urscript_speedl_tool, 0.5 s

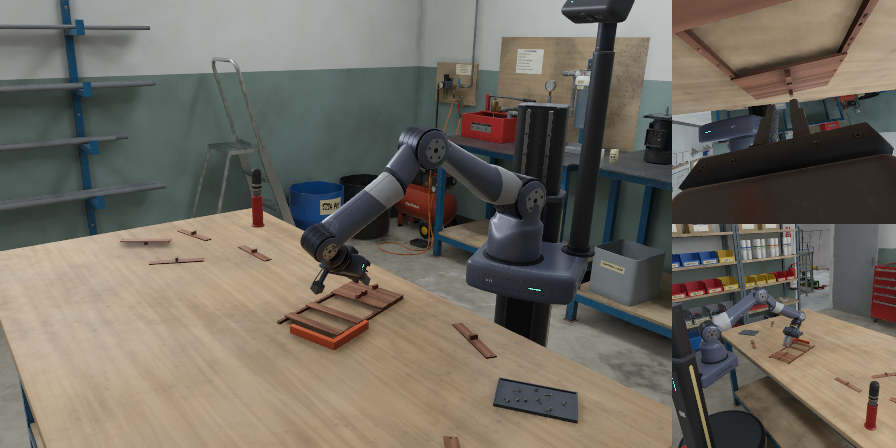R 65 588 1409, 45 65 61, -83 5 55, 20. Base. Camera 660, 0 30 95, 100 0 0

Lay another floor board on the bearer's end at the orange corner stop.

speedl(in_tool([0.008, -0.153, -0.013, -0.31, 0.34, -1.17]), a=5)
rq_move(207)
set_base([0.000, 0.000, 0.000])
